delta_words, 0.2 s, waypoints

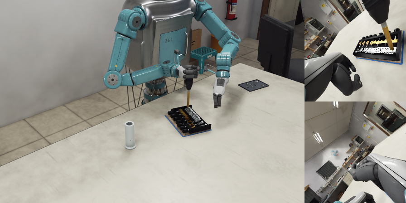R 229 600 1369, 94 -12 -31, -32 -7 -94, 0, tips 37 64 102, 19 34 73, 6 33 72. L 304 769 1357, 0 100 0, 21 0 98, 3, tips 18 -34 107, 18 -60 108, 6 -43 74. Base. Camera 823, 0 48 88, 100 0 0

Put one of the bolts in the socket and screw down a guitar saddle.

R left 1 down 1 tipaway 0t498502499i503510483m500511486 L right 0 close 1t500500500i500501500m500500500
